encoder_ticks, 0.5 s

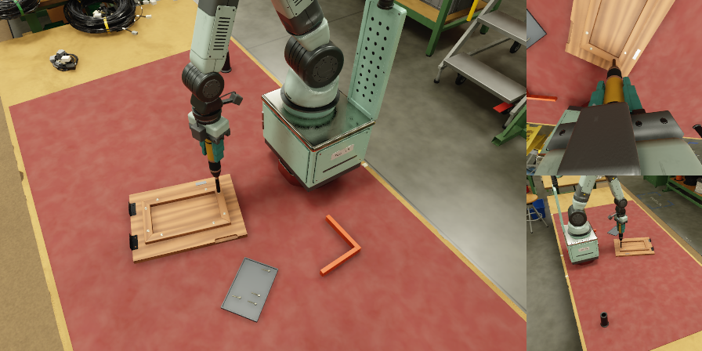R joints 6 19 6 141 -6 19 -16, 304 -31 958, 2 0 -100, 36 -93 0, 32. Camera 552 655 1690, -33 -57 -76, -86 51 -1
2119,2268,2122,3650,1984,2269,1869,32

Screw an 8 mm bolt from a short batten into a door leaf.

2117,2275,2120,3651,1982,2261,1871,0
